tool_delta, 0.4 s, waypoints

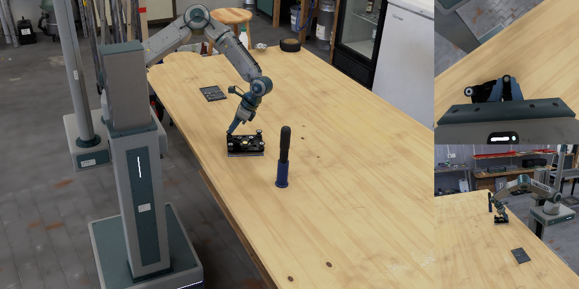R 47 936 1588, -49 87 9, 19 1 98, 17. Base. Camera 1006, -1 54 84, 100 1 0

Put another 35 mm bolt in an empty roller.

R506502492500499500500 B500500500
